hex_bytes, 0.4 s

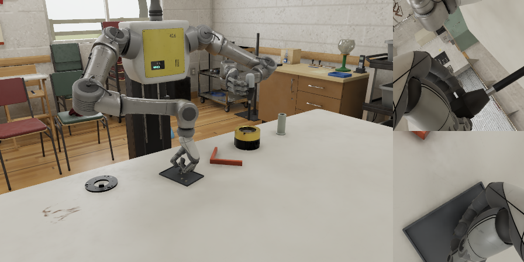R -83 556 1096, -61 78 11, 74 62 -27, 0, tips 18 40 123, 19 62 124, 7 47 80, -11 43 71. L 208 295 1281, 70 12 -71, 72 -6 70, 28, tips 15 -29 134, 25 -73 134, 7 -72 135, -11 -71 131. Base. Camera 583, -1 35 94, 100 2 0

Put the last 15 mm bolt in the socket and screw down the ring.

7ED7E5813618A41DC7FFF800800800800800800800800800800800800800800800800800800E1B8007F97F4800800800800800800800800800800800800
